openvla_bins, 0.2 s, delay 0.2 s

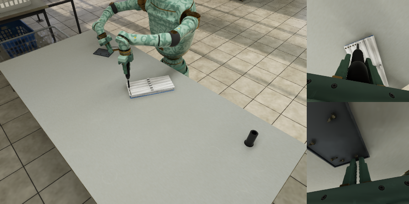R -355 -430 1798, 42 80 44, 50 -60 62, 8. L -164 -198 1329, 1 72 69, 33 -66 68, 34. Base. Camera 965, -1 -72 -70

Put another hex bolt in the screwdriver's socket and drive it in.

129 128 128 128 128 128 21 128 129 129 128 128 128 57 128 128 128
